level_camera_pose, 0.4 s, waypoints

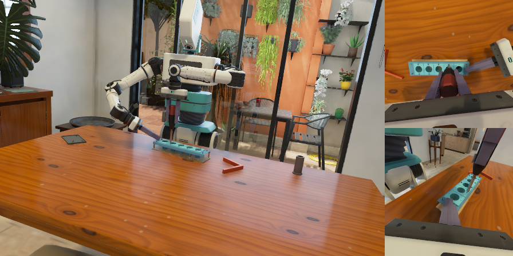R -150 439 1515, 87 49 7, 8 0 -100, 0. L -75 319 1452, 1 100 1, -94 1 33, 34. Base. Camera 500, 2 23 97, 100 -10 0
R463610629587549507508500400000 L481580613501600501406501533034 B500500500

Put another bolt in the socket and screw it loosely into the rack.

R462611629586550507508500400002 L481580613501600501406500533000
